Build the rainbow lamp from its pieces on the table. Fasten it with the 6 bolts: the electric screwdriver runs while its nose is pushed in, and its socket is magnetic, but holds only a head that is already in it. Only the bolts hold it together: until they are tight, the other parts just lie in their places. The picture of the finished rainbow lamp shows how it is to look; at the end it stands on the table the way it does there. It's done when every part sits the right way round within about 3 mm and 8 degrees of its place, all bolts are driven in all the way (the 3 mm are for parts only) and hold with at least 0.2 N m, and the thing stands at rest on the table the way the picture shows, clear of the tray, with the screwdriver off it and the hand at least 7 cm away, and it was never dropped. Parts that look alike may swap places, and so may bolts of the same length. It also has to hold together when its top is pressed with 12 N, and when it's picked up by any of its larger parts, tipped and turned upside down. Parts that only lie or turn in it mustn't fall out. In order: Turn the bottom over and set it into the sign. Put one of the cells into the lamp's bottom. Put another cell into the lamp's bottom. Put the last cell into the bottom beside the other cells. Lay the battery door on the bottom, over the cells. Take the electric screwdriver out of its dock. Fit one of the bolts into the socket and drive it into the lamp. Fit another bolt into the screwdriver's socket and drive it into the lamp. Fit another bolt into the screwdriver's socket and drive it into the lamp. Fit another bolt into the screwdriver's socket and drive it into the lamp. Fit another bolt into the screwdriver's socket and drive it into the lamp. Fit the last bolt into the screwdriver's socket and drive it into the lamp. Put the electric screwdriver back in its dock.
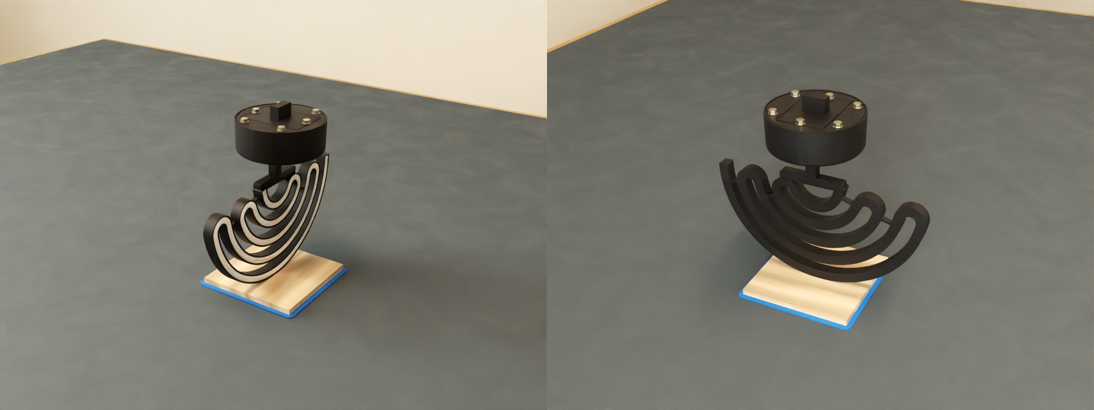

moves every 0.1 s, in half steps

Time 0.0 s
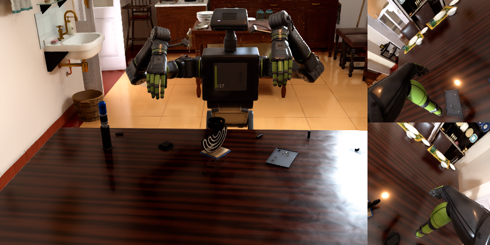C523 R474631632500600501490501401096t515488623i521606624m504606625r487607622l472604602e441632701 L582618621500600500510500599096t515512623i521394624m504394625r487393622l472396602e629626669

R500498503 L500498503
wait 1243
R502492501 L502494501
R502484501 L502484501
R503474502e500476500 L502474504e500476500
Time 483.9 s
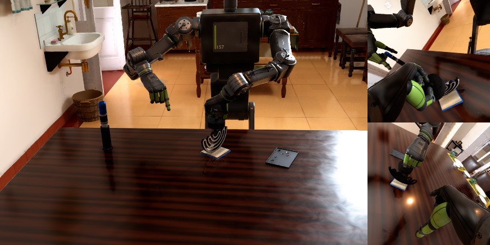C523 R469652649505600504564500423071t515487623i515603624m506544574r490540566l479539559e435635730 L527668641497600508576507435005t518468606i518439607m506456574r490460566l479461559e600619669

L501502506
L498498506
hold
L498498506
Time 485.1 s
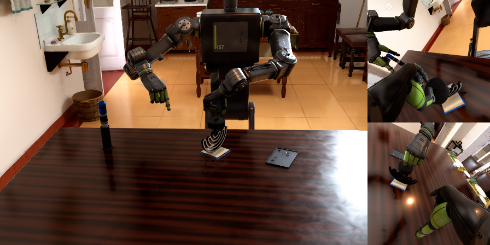C523 R469652649505600504564500423071t515487623i515603624m506544574r490540566l479539559e435635730 L526663642497600508576507435005t518468606i518439607m506456574r490460566l479461559e600617668

hold
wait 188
L502498501
L504508498
L507520497
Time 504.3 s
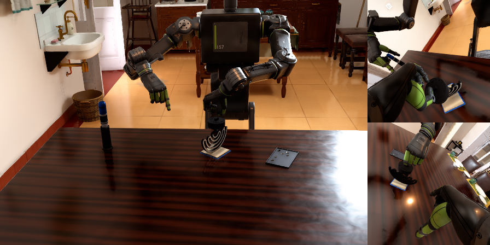C523 R469652649505600504564500423071t515487623i515603624m506544574r490540566l479539559e435635730 L526664642497600508576507435005t518468606i518439607m506456574r490460566l479461559e600617668

L506524499
L504520501
L502512504
L499504504
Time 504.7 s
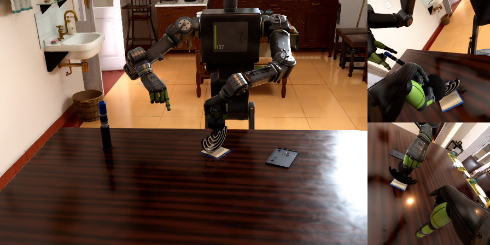C523 R469652649505600504564500423071t515487623i515603624m506544574r490540566l479539559e435635730 L527668641497600508576507435005t518468606i518439607m506456574r490460566l479461559e599619669

L498500506
L498498506
L499498504
L499498504
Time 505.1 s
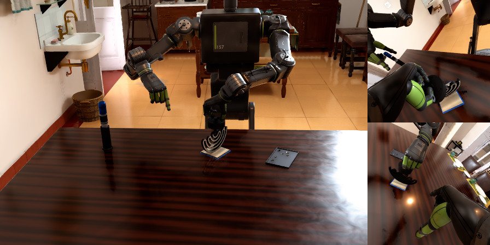C523 R469652649505600504564500423071t515487623i515603624m506544574r490540566l479539559e435635730 L526669642497600508576507435005t518468606i518438608m506456574r490460566l479461559e599620669

hold
hold
L503494502
L506492499
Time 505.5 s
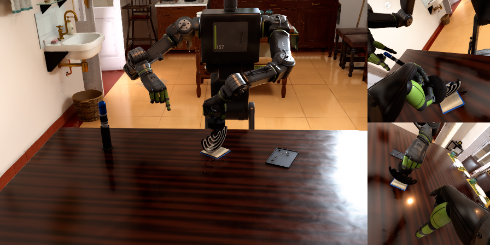C523 R469652649505600504564500423071t515487623i515603624m506544574r490540566l479539559e435635730 L526668642497600508576507435005t518468606i518439608m506456574r490460566l479461559e599620669

L507484497
L505476496
L499472492
L494474491
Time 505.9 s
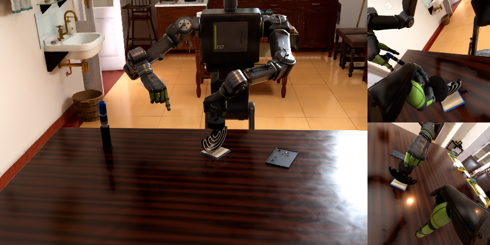C523 R469652649505600504564500423071t515487623i515603624m506544574r490540566l479539559e435635730 L526664641497600508576507435005t518468606i518439607m506456574r490460566l479461559e598617669

L495482497
L500492500
hold
hold
hold
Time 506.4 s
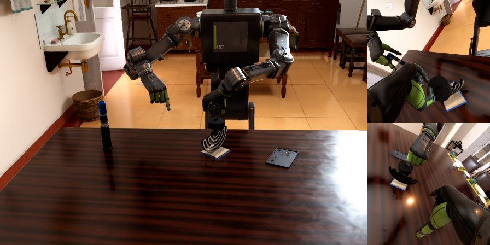C523 R469652649505600504564500423071t515487623i515603624m506544574r490540566l479539559e435635730 L525662640497600508576507435005t518468606i518439607m506456574r490460566l479461559e597616668

hold
hold
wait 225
R492500504 L510496502498496499500
R473504508 L529492501500486497500
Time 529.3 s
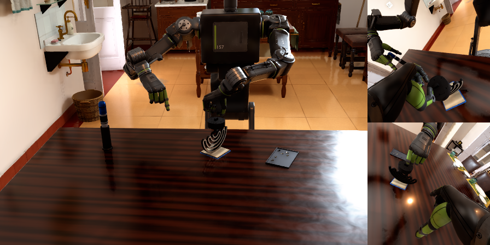C523 R468652649505600504564500423071t515487623i515603624m506544574r490540566l479539559e435635731 L526662640498600507577506437005t518468606i518439607m506456574r490460566l479461559e598616668

R454508510499502502500 L548488502501476498500
R445512513500504507500 L562484502501470498500e588504500
R442512513497506515500 L573482500501466498500
R444512514496508524500 L584478498501462498500
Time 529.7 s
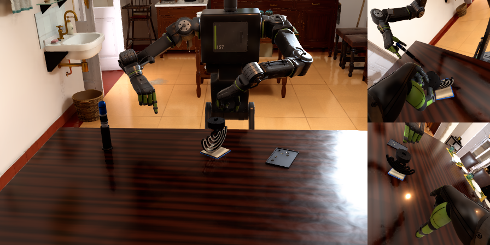C523 R455656651498600503561504421071t515487623i515603624m506544574r490540566l479539559e431632736 L540659639498600507590505458005t518468606i518439607m506456574r490460566l479461559e617617669

R449510513495510531500 L590478500501458496500
R457510509493514539500 L590478500501458496500
R464510509491516545500 L586480499502460497500
R467510509491518548500 L582482498502460497500e581486534
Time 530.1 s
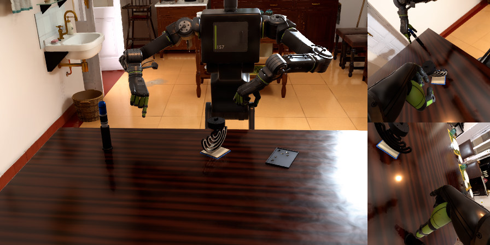C523 R444658653468595500549516414071t515487623i515603624m506544574r490540566l479539559e428629742 L560654639499600507599502488005t518468606i518439607m506456574r490460566l479461559e639617675

R467510509493518549500 L573484500502464497500
R469510510492518550500 L559486500500472497500
R469512510490518549500 L543490501500480497500
R467512509490518549500 L530492502501486498500
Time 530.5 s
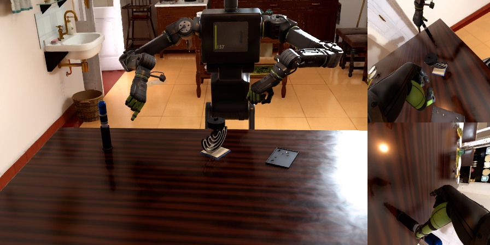C523 R435660655435576501528525407071t515487623i515603624m506544574r490540566l479539559e428629744 L572652638499600507600500509005t518468606i518439607m506456574r490460566l479461559e652614682

R467512506492518550500 L517494500500492500500
R467514506492518550500
R465512505490518549500
R464512506490518549500
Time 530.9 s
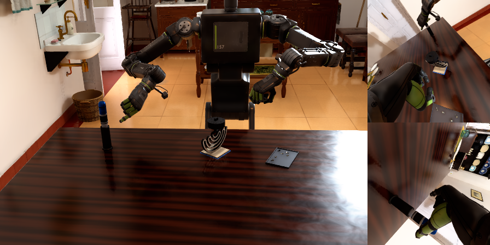C523 R426663656413548507505525403071t515487623i515603624m506544574r490540566l479539559e431634742 L573652638499600507599500511005t518468606i518439607m506456574r490460566l479461559e654614683

R463512508492518550500
R462514510493518549500 L502498504
R463514508492516543500
R461514507492512536500
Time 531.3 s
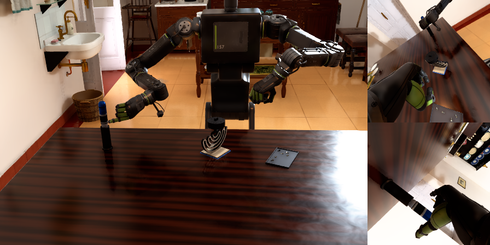C523 R417665658403517518485517403071t515487623i515603624m506544574r490540566l479539559e435640741 L573652638499600507599500511005t518468606i518439607m506456574r490460566l479461559e654614683

R463514508495510528500
R467512509497506518500
R474508509498502510500
R481506506
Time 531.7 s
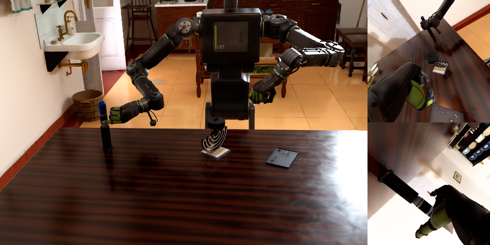C523 R410668660402505521479513403071t515487623i515603624m506544574r490540566l479539559e436641741 L573652638499600507599500511005t518468606i518439607m506456574r490460566l479461559e654614683

R491502503
R496498502
hold
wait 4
Ri501502499m500500505r500499501
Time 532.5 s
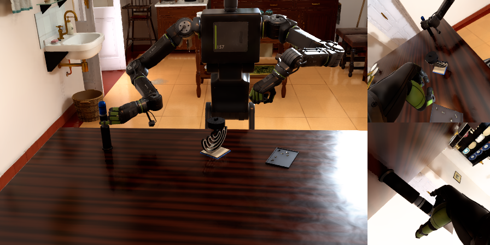C523 R409668660402505521479513403071t515487623i515603624m506544574r490540566l479539559e436641741 L573652638499600507599500511005t518468606i518439607m506456574r490460566l479461559e654614683

Ri503502499m499504522r500497513l501497507
Ri505503499m498526543r498514543l500501528
Ri505504499m498549544r497545554l496526547
Rm499558528r497560541l493557539
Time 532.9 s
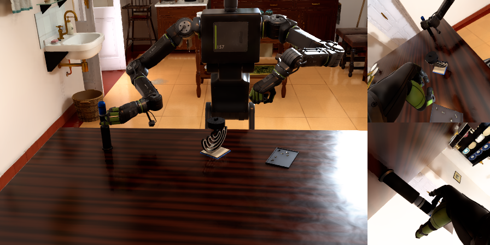C523 R409668660402505521480513403079t515487623i520602625m504562614r488551608l479540588e436641741 L573652638499600507599500511005t518468606i518439607m506456574r490460566l479461559e654614683

R500498503502502501500m500539511r499553515l493560517
Rm500521500r500529500l496538498
Rr501514498l499517494
Rm500505500l500508496
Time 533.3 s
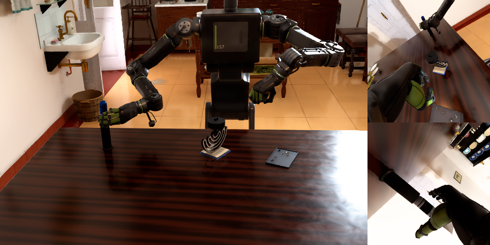C523 R409668660403505522479513403096t515487623i521603625m504605625r487605622l472599605e436641741 L573652638499600507599500511005t518468606i518439607m506456574r490460566l479461559e654614683

Rr500502499l500505497
hold
hold
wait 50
R496498502
